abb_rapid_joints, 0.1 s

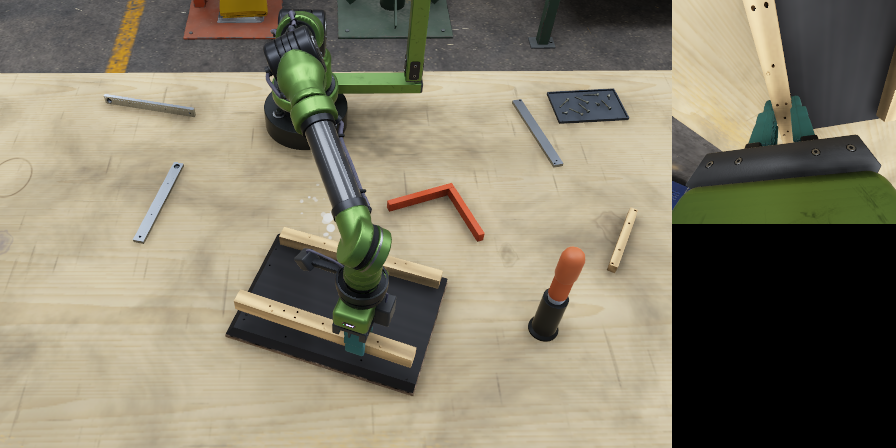R joints 2 57 26 54 -48 87 -75, 564 91 81, 0 0 -100, -93 37 0, 22. Camera 1101 52 983, -64 1 -77, 1 100 0
MoveAbsJ [2.2,56.9,25.6,54.0,-47.9,87.2,-74.7], vmax, fine, tool0;
g_MoveTo 22.5;

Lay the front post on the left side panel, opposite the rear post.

MoveAbsJ [2.3,57.3,25.6,53.4,-48.2,87.5,-75.9], vmax, fine, tool0;
g_MoveTo 0.4;
